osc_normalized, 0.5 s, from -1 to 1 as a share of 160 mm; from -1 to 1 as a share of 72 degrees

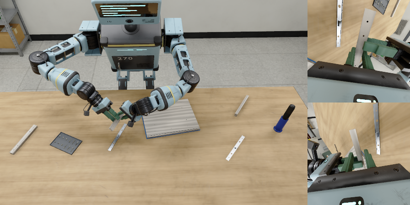R 544 -91 895, 30 64 -71, -30 -64 -71, 32. L 523 -63 889, -31 -63 -71, -29 -64 71, 21. Base. Camera 1350 79 1871, -68 3 -73, 4 100 0

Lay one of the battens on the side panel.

[-0.281, -0.515, 0.134, -0.172, 0.078, -0.002, 0.41, 0.029, 0.125, 0.083, -0.002, -0.036, -0.037, 1.00, 0.000, 0.000, 0.000]
